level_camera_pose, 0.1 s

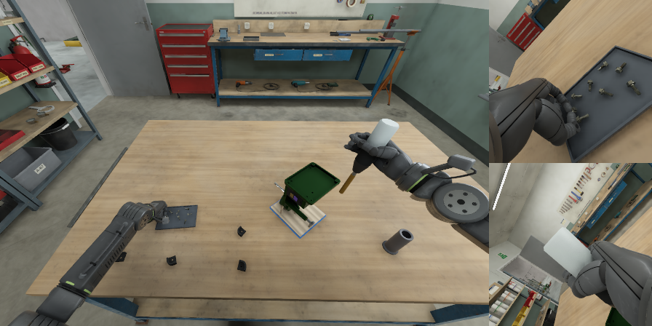R 247 264 350, -93 -11 35, 35 5 94, 0, tips 15 43 98, 17 46 104, 4 38 100, -10 44 103, -24 65 92. L -316 677 396, 0 100 0, 5 0 -100, 0, tips 15 -34 89, 16 -46 90, 5 -37 54, -9 -36 48, -18 -35 44. Base. Camera 676, 0 69 72, 100 0 0
R562566337407489535535505594000t500500500i500500500m500500500r500500500l500500500 L421669349500600500505500400000t500500500i500500500m500500500r500500500l500500500 B500500500

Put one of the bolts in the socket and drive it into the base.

R561562336407474525523512597000t508528476i499474485m500499499 L421670349500600500505500400000t500499500i500502499
